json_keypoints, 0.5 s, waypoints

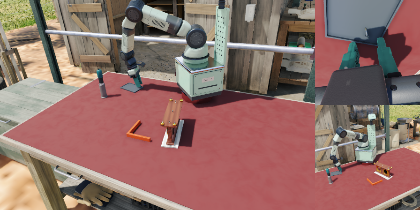R 314 -273 37, -23 13 -96, -48 -87 0, 33. Camera 602 1270 760, -22 -84 -50, -95 29 -7
{"arm": {"points": [342.1, -288.2, 153.0, 327.3, -249.6, 37.3, 301.6, -296.0, 37.2]}}

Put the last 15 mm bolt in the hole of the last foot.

{"arm": {"points": [341.0, -288.6, 150.8, 326.7, -249.4, 35.1, 300.6, -296.8, 34.9]}}
